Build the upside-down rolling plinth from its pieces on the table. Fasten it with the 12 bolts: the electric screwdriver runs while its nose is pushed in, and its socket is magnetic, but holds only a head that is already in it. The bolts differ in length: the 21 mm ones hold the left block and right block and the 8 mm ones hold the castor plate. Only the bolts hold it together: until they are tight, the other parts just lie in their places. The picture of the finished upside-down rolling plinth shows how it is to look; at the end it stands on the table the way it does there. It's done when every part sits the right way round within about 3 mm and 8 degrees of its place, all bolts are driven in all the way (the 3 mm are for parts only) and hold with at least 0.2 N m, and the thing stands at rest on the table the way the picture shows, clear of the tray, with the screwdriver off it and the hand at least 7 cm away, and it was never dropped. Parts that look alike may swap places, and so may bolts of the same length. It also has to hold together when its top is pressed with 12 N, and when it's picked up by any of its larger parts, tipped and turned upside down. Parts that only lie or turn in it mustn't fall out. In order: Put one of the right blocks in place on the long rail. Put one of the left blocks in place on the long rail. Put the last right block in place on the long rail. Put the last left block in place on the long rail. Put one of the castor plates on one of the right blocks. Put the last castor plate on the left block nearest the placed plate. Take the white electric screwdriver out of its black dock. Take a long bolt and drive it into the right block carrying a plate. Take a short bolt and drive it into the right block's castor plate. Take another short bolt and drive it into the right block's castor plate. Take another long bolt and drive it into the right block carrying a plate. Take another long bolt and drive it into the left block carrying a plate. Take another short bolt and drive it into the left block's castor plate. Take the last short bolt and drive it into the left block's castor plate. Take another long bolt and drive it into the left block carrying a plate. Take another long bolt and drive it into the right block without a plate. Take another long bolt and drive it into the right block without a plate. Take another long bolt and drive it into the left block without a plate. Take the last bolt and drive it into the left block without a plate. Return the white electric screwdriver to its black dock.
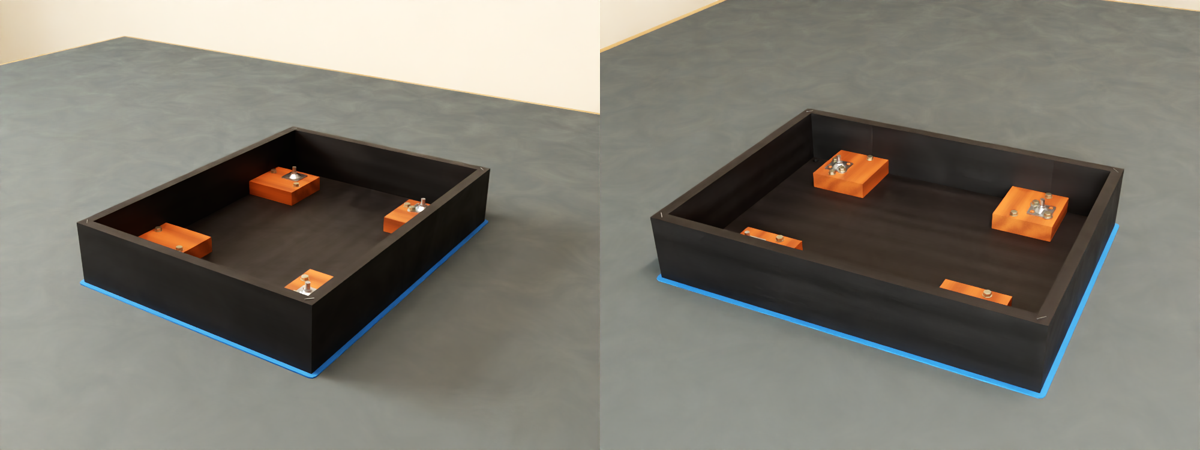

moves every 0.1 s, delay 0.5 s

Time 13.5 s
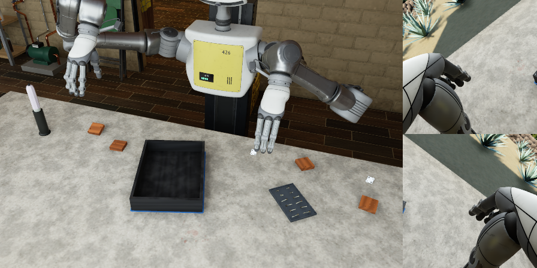C536 R412627495500600500468500405104t509490633i525612635m507613635r489613631e377621579 L546646450500600500531500595104t509510633i525388635m506387635r489387631e625645494

R500499501 L500499501
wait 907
R501499501 L501499501
R501496501 L501496501
R501491501e500492498 L501491501e499493499
R501485501 L500485501e499486500
R501479502 L500479502e499480500
R500476502e501479498 L501476502e499477499
R500472501e501475498 L501471501e499473499
R500468501e501470498 L500468501e498470499
R501464501e500466498 L500465501e498467499
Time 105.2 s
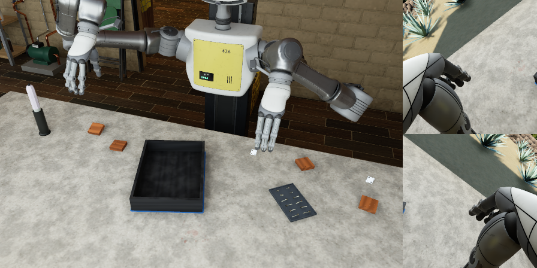C536 R412625494500600500468500405104t509490633i525612635m507613635r489613631e377620579 L547643449500600500531500595104t509510633i525388635m506387635r489387631e625644494

R500463502e499465498 L501463501e499465500
R500462502e498464498 L501462501e499464500
R500463501e497464497 L500463501e499464500
R501464501e496464496 L500464501e498466500
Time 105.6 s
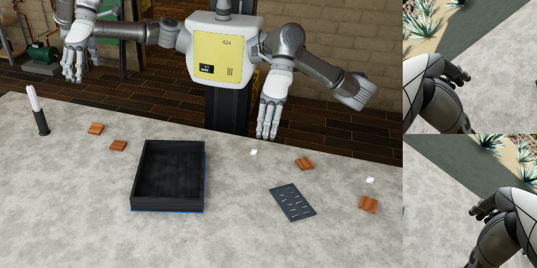C536 R412612494500600500468500405104t509490633i525612635m507613635r489613631e377606579 L547630450500600500531500595104t509510633i525388635m506387635r489387631e625630494

R501466501e495466496 L500466501e498468499
R501469501e493469495 L501469501e498471499
R500473501e492472495 L501473502e499475499
R500477501e492476495 L501477502e499479499
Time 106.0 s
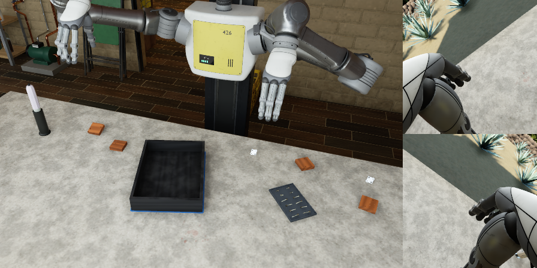C536 R412598495500600500468500405104t509490633i525612635m507613635r489613631e378595579 L547617449501600500531500595104t509510633i525388635m506387635r489387631e625618494

R501482502e492482495 L500482501
R501488502e492487494 L500488501
R500495501e493493495 L500494501e498497499
Re494498495
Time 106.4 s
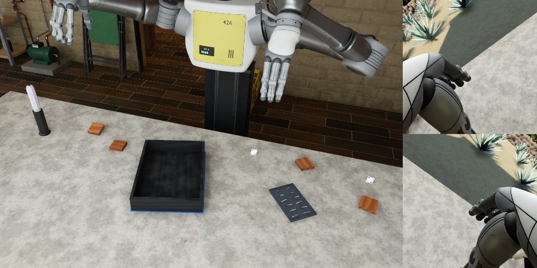C536 R412583495500600500468500405104t509490633i525612635m507613635r489613631e379578580 L547602450501600500531500595104t509510633i525388635m506387635r489387631e625601494

Le497503499
Re498500496
hold
hold
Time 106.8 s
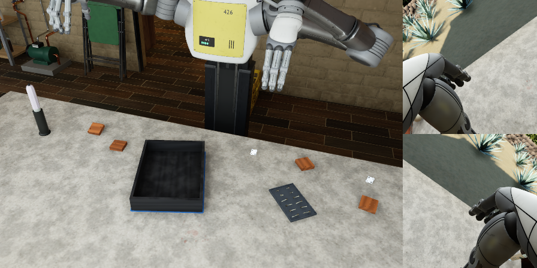C536 R412578495500600499468499405104t509490633i525612635m507613635r489613631e378573580 L547597450501600500531500595104t509510633i525388635m506387635r489387631e626595495

hold
L501498501
hold
hold
